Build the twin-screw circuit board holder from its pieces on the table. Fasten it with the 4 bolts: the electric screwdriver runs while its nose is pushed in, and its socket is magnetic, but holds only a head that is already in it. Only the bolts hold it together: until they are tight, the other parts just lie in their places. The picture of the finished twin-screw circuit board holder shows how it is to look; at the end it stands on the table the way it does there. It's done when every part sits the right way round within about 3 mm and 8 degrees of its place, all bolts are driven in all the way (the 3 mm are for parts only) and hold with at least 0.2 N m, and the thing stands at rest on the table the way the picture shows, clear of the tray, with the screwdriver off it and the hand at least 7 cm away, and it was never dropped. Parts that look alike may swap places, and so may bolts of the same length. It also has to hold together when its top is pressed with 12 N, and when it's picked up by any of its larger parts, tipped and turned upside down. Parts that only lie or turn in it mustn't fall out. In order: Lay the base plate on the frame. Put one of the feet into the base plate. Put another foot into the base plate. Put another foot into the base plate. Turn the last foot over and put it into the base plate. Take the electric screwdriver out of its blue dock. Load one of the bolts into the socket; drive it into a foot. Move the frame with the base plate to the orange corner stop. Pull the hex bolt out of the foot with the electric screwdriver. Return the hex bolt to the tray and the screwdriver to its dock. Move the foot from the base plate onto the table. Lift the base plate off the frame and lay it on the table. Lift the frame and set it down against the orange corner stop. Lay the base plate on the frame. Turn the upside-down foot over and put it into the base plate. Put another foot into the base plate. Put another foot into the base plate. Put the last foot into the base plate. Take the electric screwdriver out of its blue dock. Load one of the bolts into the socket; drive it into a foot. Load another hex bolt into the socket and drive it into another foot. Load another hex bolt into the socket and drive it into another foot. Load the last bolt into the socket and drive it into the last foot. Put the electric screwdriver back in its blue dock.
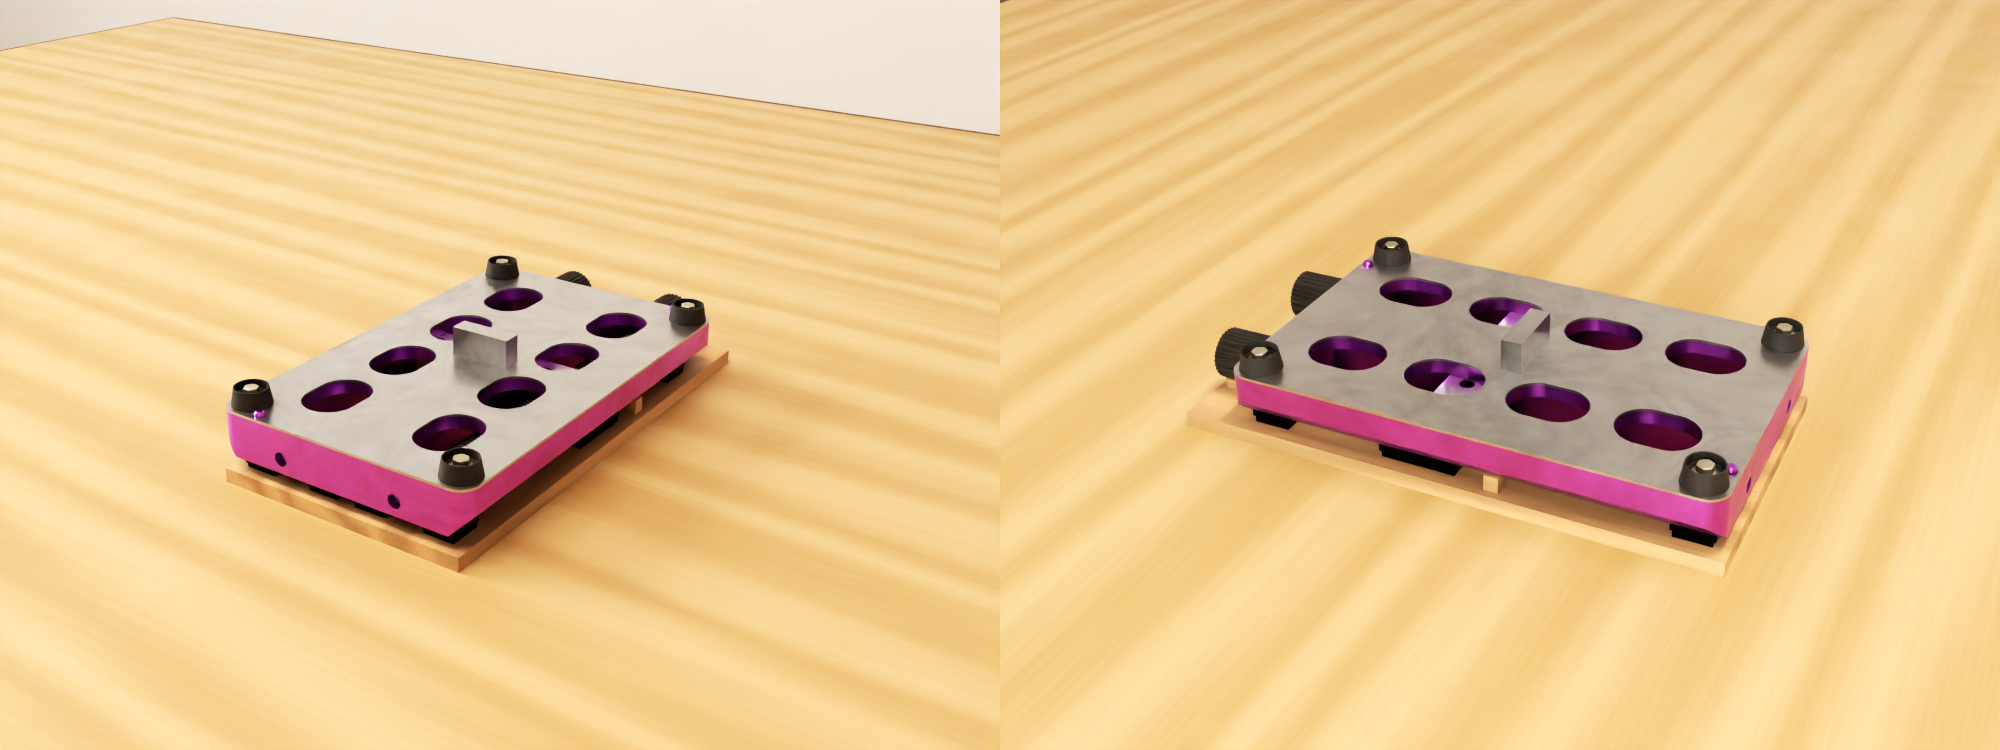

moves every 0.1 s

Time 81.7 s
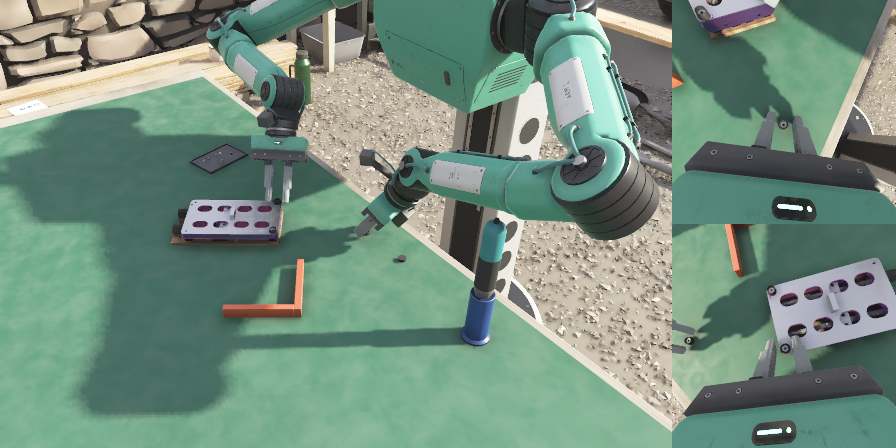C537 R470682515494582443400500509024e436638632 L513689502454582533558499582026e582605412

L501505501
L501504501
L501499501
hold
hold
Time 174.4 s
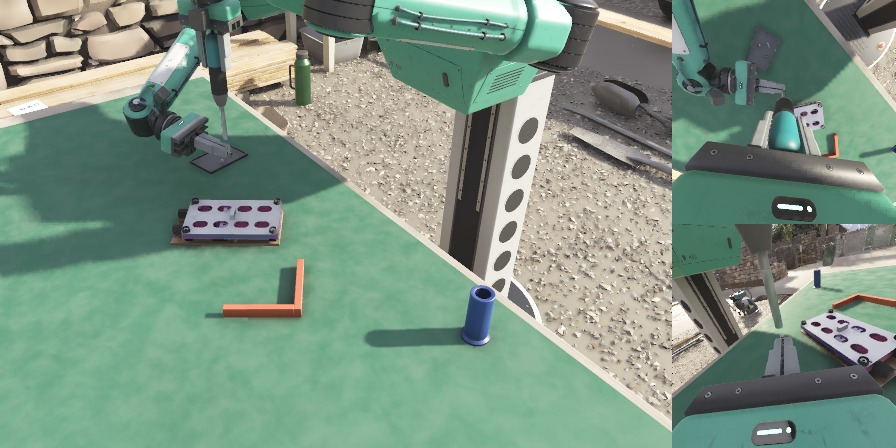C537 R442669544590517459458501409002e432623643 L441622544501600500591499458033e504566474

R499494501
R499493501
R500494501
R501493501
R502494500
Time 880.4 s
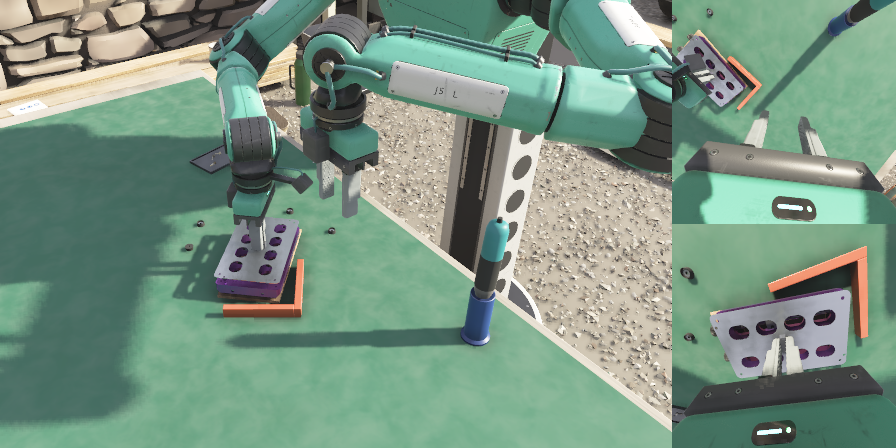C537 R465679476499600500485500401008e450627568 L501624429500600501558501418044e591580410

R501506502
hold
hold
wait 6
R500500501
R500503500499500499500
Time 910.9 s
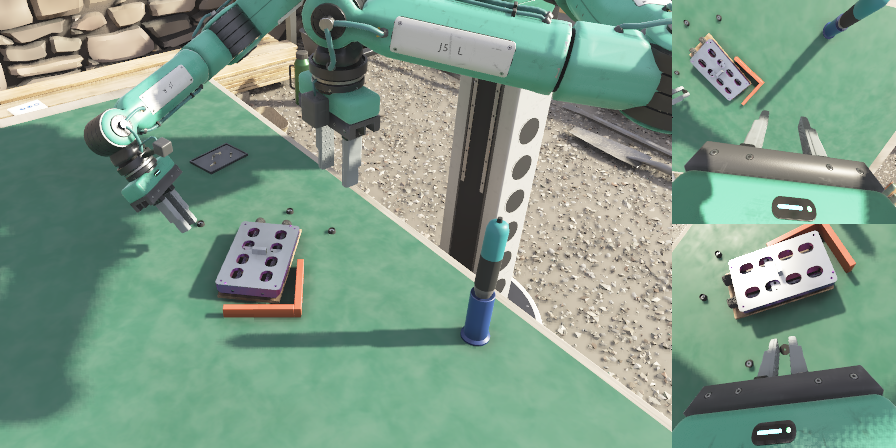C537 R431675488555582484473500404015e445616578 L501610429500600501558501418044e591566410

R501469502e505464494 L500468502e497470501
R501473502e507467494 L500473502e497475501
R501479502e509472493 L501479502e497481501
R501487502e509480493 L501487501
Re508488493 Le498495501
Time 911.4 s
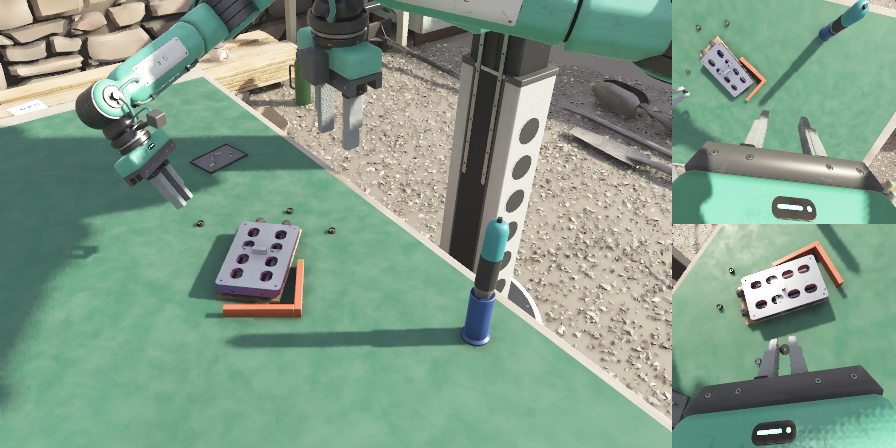C537 R431663488555582484473500404015e445603578 L501597429500600501558501418044e591553410

hold
hold
hold
hold
hold
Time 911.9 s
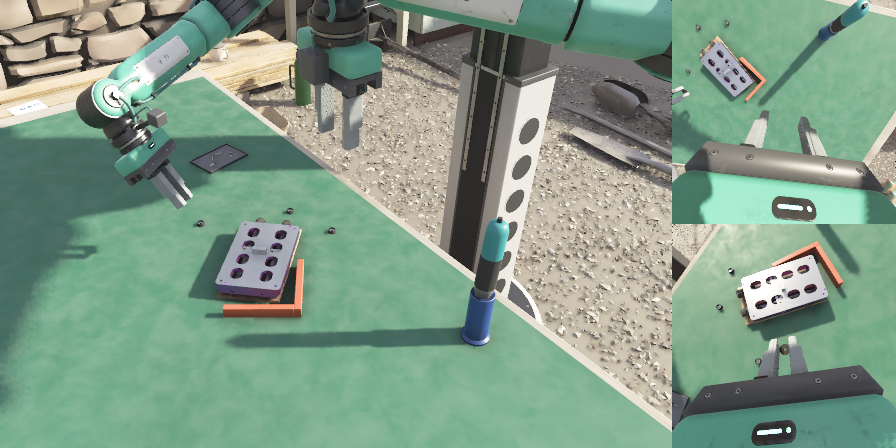C537 R431663488555582484473500404015e446602577 L501598429500600501558501418044e591554410

hold
hold
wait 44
R501497502500501500500 L499499504501501501486
R501493503502506499500 L496499512504503503500
R501488506504513497500 L492499523507505505500
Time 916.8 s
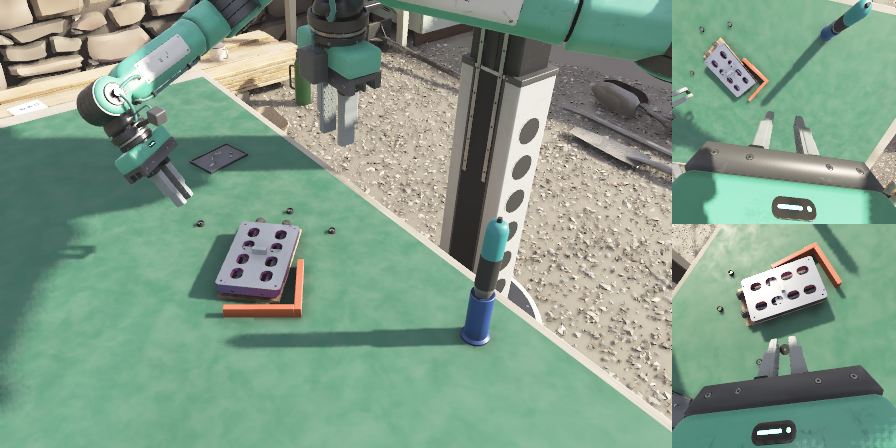C537 R432662488555582483469501405015e446603579 L500598431498600503556504417030e591554410

R502482509507521494500 L485499536511509509500
R503477510509526492500 L480499545514512512500
R503475511510528491500 L478500549516512513500
R503475511510529490500 L478502549516512514500
R502474511510529489500 L478502550515512516500e492517503
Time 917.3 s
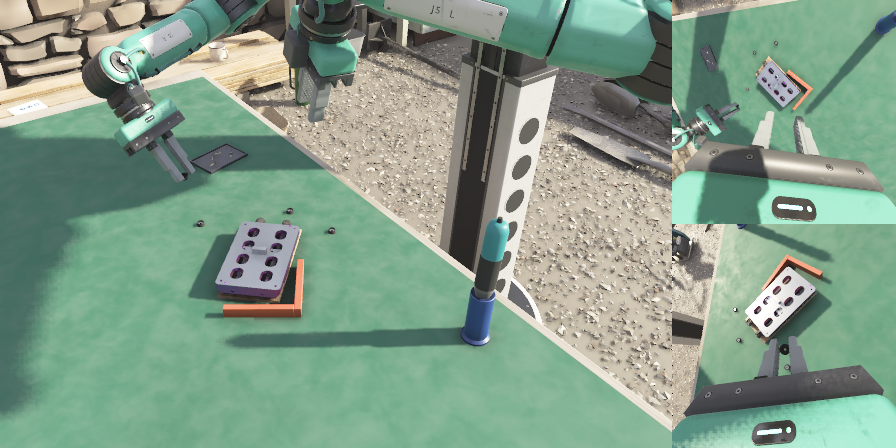C537 R433651493555578470432522430015e443606593 L490598452482594529536534413030e589561411

R501474512510528487500 L479501551514512517500
R501473513510527486500 L480501551514511517500
R501474513510527486500 L480502550514511518500
R501474512510527485500e502506521 L478503551514510519500
R501476513510526484500 L477503551513509520500
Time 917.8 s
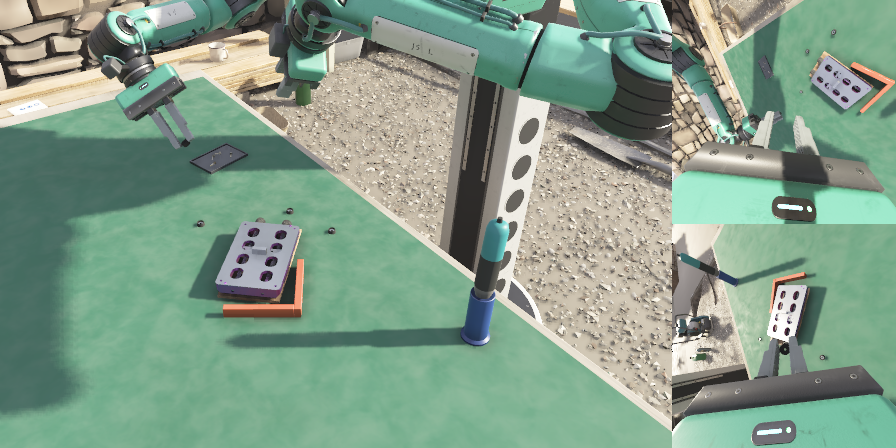C537 R433637499555571456416550477015e443608607 L478599478463574556503561421030e584573414

R500476513510525483500 L478502551512508520500e485531512
R501474514509525482500 L478502550512508520500
R502474514509525481500 L477501547511507519500
R503474514510524480500 L475501542509505517500
R504474513510523479500 L472500535506503512500e472523517
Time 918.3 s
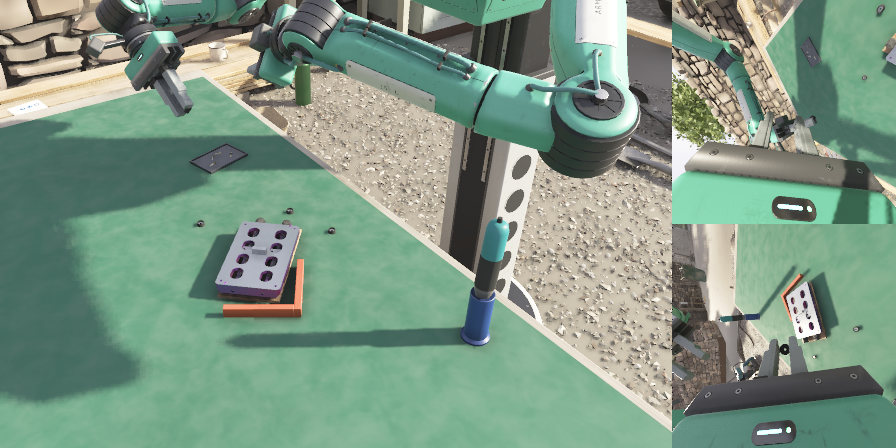C537 R433624505554562443438575523015e444609619 L465601503451546574471571436030e575590422

R504475514509522479500 L473501528504501507500
R504476515509521478500 L479500519
R503476516509521477500 L487500512500500501500
R504476515509520476500 L495499505
R506476513509519476500 L500499501
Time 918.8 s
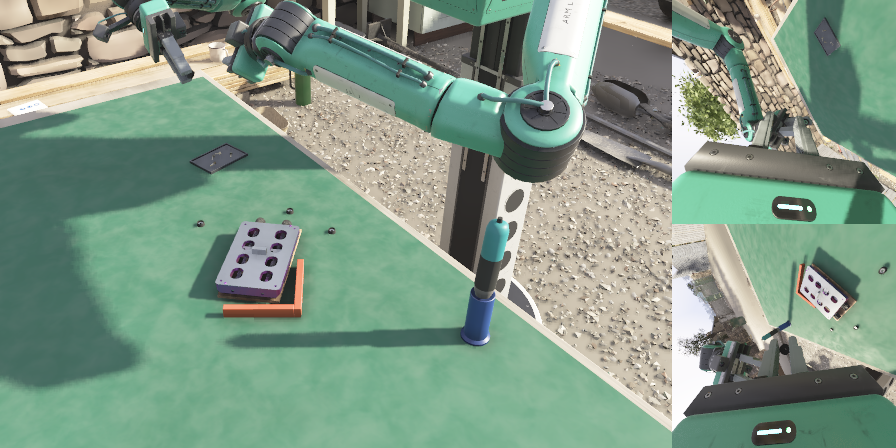C537 R434612513552551432487584553015e445609631 L455601512450541576465571439030e564594427

R508475511509518475500e505501515
R512477507508516476500
R519481500507513480500 L501499500
R524486494505509485500
R522492492502505492500
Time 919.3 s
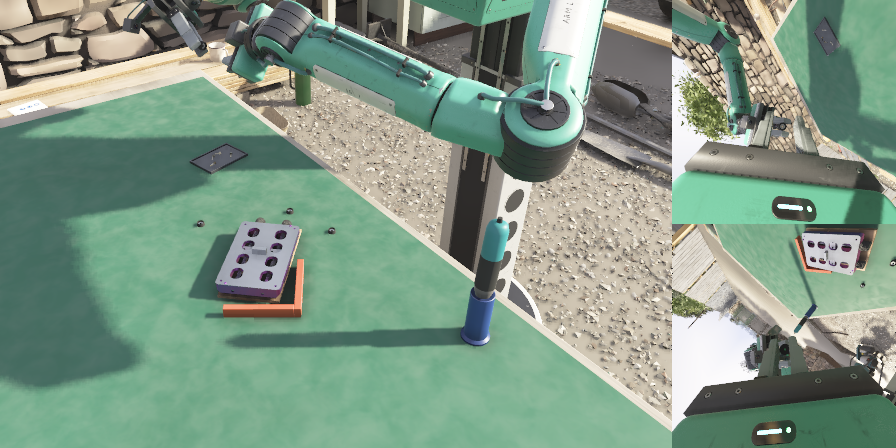C537 R442601515551541424533572561015e448609638 L455601512450541576465571439030e564594427

R516497493
R508499496
hold
hold
hold
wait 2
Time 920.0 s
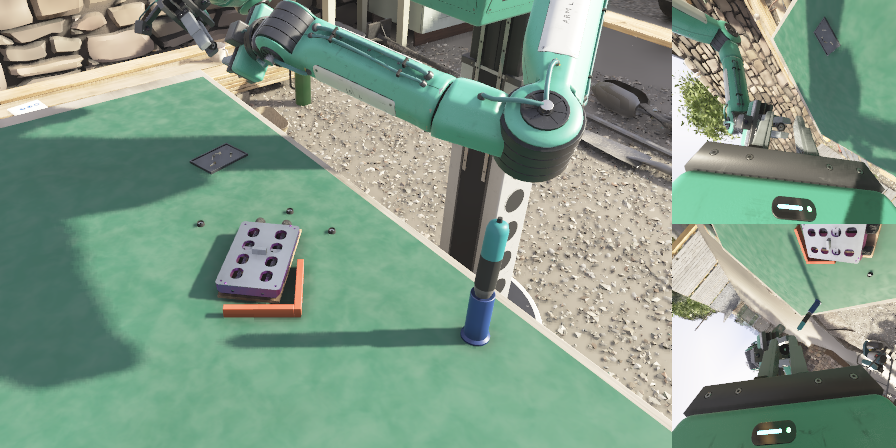C537 R445601513550540424535571561015e448610638 L455601512450541576465571439030e564594427

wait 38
L500499501500500500494
L496499503
L492499505500500501500
L490498507
L490498506
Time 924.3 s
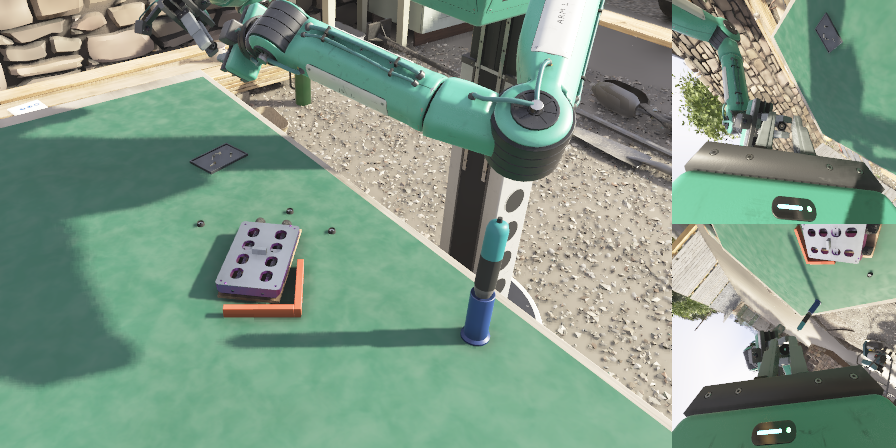C537 R445601513550540424535571561015e448610638 L452601513449541576465571439024e561594428

L491499505
L493499505
L497499503
hold
hold
hold
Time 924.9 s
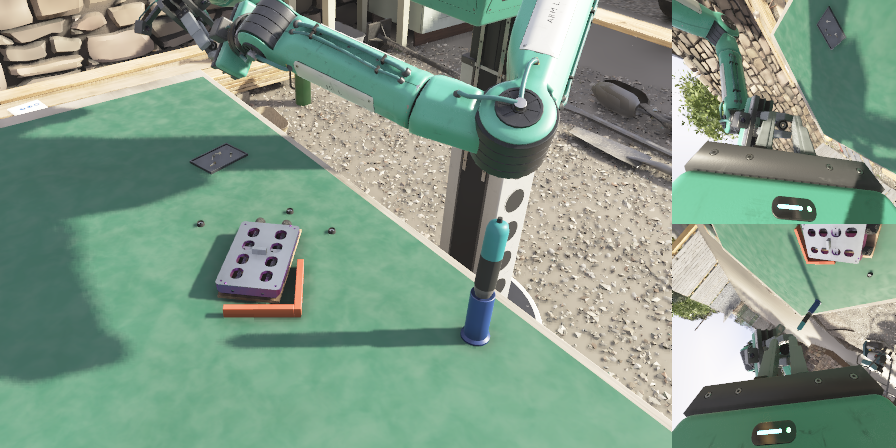C537 R445601513550540424535571561015e448610638 L448601515449541576465571439024e557595430

L501499500500500500494
hold
L501499501500500500494
L502499501
L502499500500500500495
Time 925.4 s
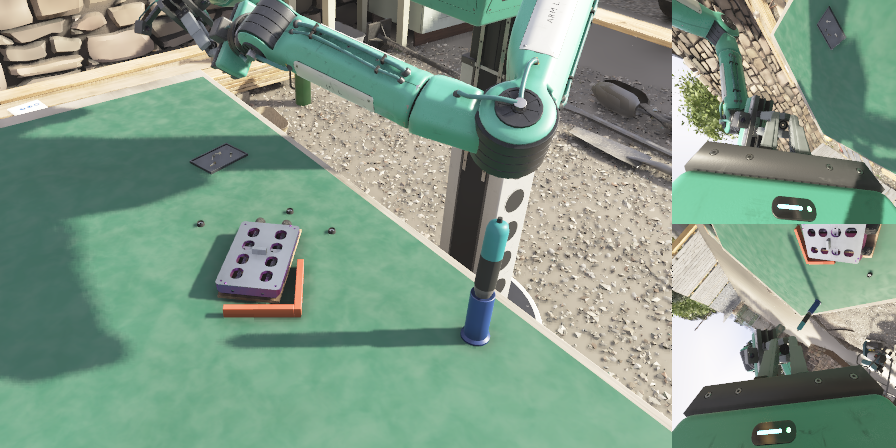C537 R446601513550540424535571561015e448610638 L448601515449541576465571439015e557595430

hold
L501499500500500500495
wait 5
R502499500500500500514
R502499500500500500513
hold
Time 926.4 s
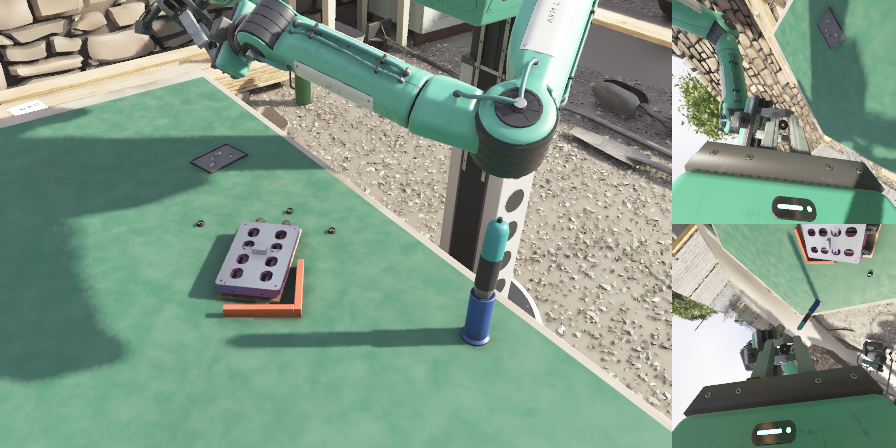C537 R446601513551540424536571561028e448610637 L448601515450541576465571439015e557594430

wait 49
R499499502 L504500499
R491500507 L510501493500500499500
R482504511500499503516 L516506485499500496500
R476512513498497509500 L520519477496500489500
R475522511497495517500 L520532472493501482500e508486489
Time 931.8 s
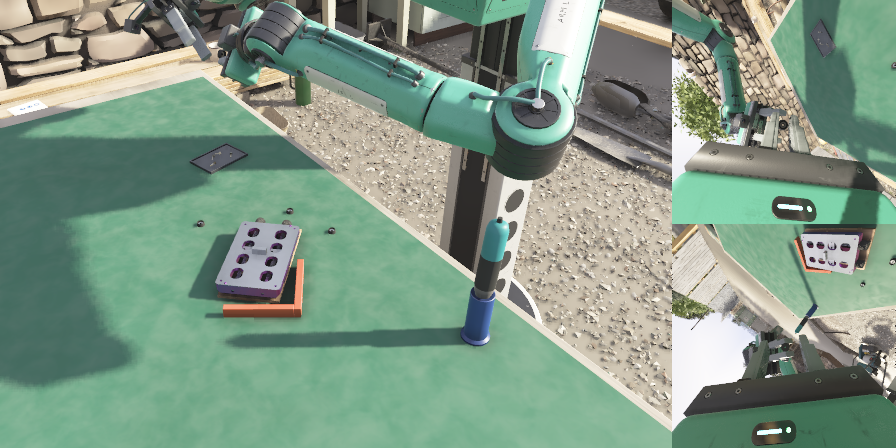C537 R439603517550542424530574561044e448609640 L454605510453546575471572437015e562593427

R482534503496493524500 L517538469492501478500
R491541495495492528500 L514538469491500477500
R496543492495490529500 L514539469490500476500
R498542493497489530500 L514538469490500476500
R499541494497489530500 L513537468490500477500
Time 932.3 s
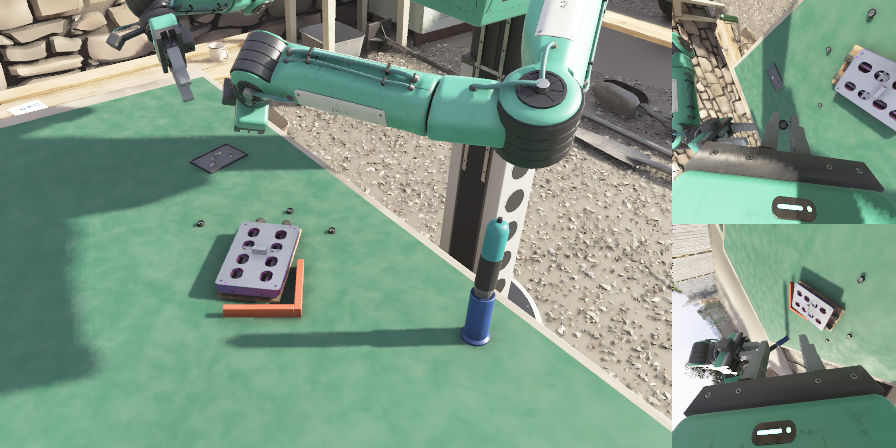C537 R432624516537558427481581555044e450611639 L461625493478572566500568426015e561587424

R499541494498488530500 L512537467489499477500e482488502
R499541495499487529500 L512537467488499477500
R499540494500487528500 L512537467488499478500
R500543493500486528500 L514538469488498478500
R501544492501485528500 L514538470487498478500
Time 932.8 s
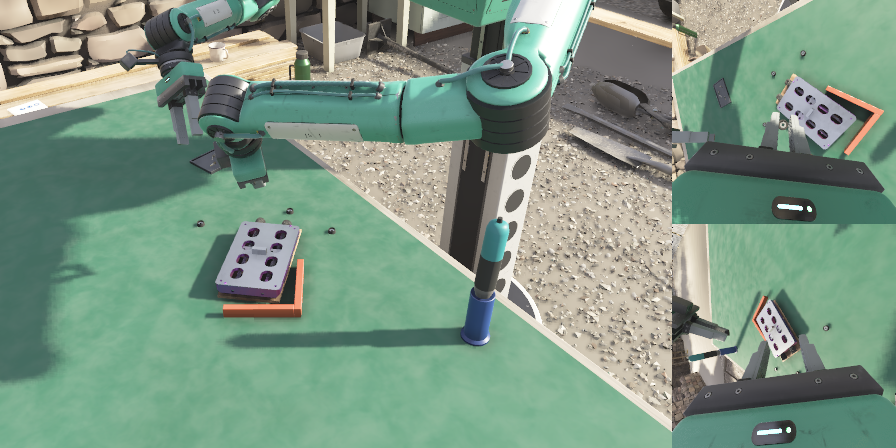C537 R431647512520571433431559542044e452614637 L468646476511586550526546415015e552583426

R502543493502485528500 L514537470486499479500
R501541493503484528500 L513537470486499479500e470501519
R501542492504484527500 L512539470486498479500
R500542492505485525500 L510539472487498481500
R501541494505487521500 L510538477489499484500
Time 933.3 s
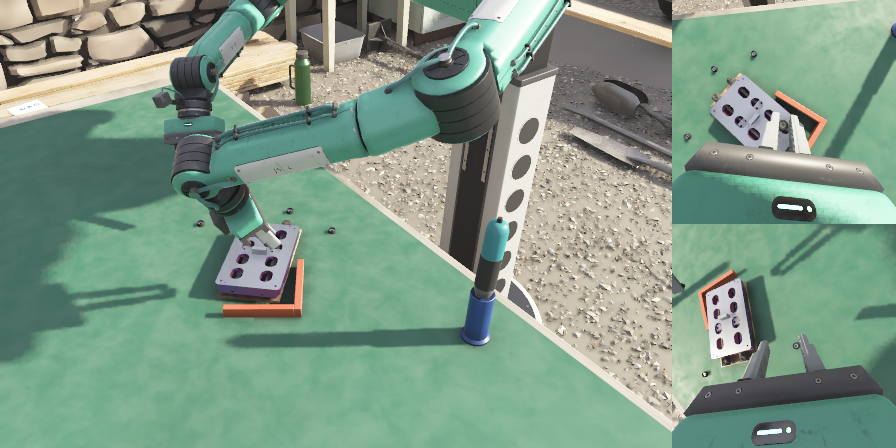C537 R432670508501580440403515519044e454618631 L474666460543585531541512410015e537585437

R502537496504490515500 L509533484491500489500
R502527499502495508500 L506525491495500494500
R501516500 L503517498
R501507500500500501500 L502508500
L501502501
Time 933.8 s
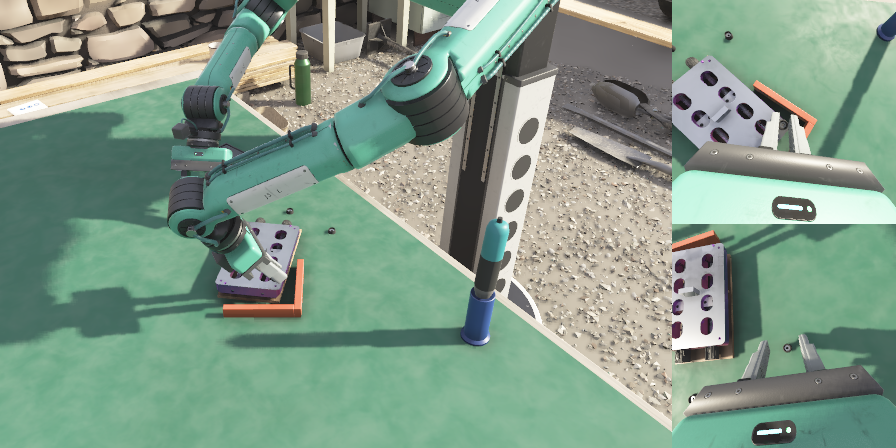C537 R432683507494582443400500510044e456621627 L476678455553581525542501409015e531591446

hold
hold
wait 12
L501501500499500500500
L501503500
L501504500
